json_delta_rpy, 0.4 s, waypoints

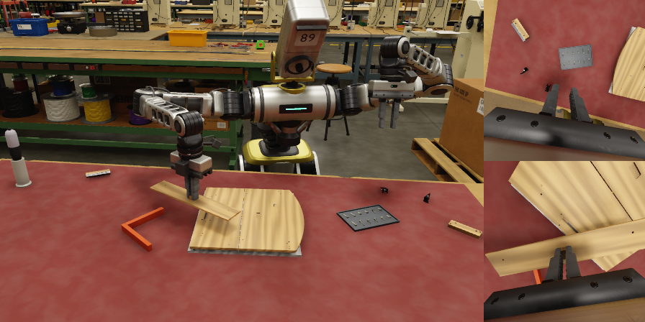R 418 -370 81, 0 0 -100, 70 72 0, 7. L 395 189 257, 20 -4 -98, -17 -99 0, 21. Base. Camera 1383 -368 628, -90 13 -42, 14 99 0

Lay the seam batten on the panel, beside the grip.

{"right": {"position": {"x": 18.0, "y": 95.1, "z": 0.4}, "rotation": {"roll": 0.7, "pitch": 0.3, "yaw": -40.5}}, "left": {"position": {"x": -0.1, "y": -0.1, "z": 0.6}}, "base": {"forward": -0.2, "left": -0.1, "turn_left": 0.0}}
